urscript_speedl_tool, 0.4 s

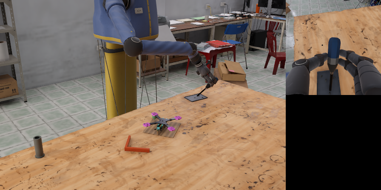R 501 782 2150, 55 81 20, 36 -2 -93, 28, tips 0 -26 176, 15 24 177, -15 24 178. Base. Camera 893, 0 38 93, 100 0 0

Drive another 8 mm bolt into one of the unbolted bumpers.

speedl(in_tool([-0.026, 0.000, -0.002, 0.00, 0.00, 0.00]), a=5)
rq_move(233)
set_thumb([0.000, 0.000, 0.000])
set_index([0.000, 0.000, 0.000])
set_middle([0.000, 0.000, 0.000])
set_base([0.000, 0.000, 0.000])
